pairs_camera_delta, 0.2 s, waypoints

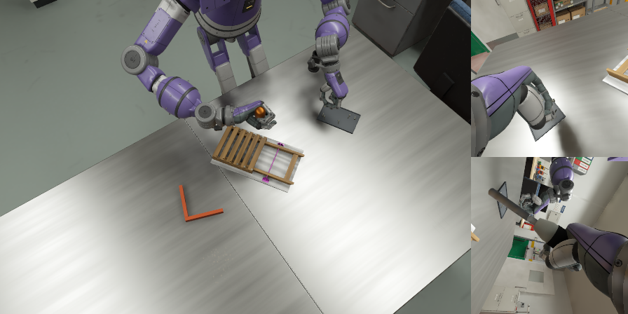R 127 -93 1039, 79 60 -10, 61 -79 9, 0, tips 35 63 103, 20 37 70, 6 35 69, -9 32 63. L 339 -190 1230, -20 57 80, -72 -64 28, 0, tips 18 -40 105, 19 -53 107, 6 -45 62, -10 -43 56. Base. Camera 1100, -3 -45 -89

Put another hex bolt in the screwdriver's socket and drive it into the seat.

R: position x=+18 y=-10 z=-23 rotation rx=-0.5 ry=+6.9 rz=-4.6 thumb thumb_x=-1 thumb_y=+3 thumb_z=-1 index index_x=+2 index_y=+9 index_z=-14 middle middle_x=+0 middle_y=+9 middle_z=-13 ring ring_x=-2 ring_y=+12 ring_z=-10 | L: position x=-38 y=+18 z=-25 rotation rx=-7.9 ry=-9.5 rz=+11.8 grip=+1 thumb thumb_x=+1 thumb_y=-6 thumb_z=-3 index index_x=+1 index_y=+7 index_z=-4 middle middle_x=+0 middle_y=+1 middle_z=+1 ring ring_x=+0 ring_y=+0 ring_z=+1
